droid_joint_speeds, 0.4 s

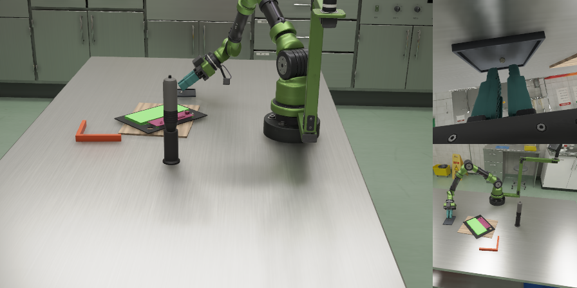R joints 64 47 0 99 61 61 -153, 364 -361 33, 78 16 -61, -20 98 0, 13. Camera 156 1829 712, 4 -92 -38, -100 -4 1

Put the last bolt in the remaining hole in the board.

[0.01, 0.06, 0.02, -0.01, 0.06, -0.03, -0.07, 0.90]
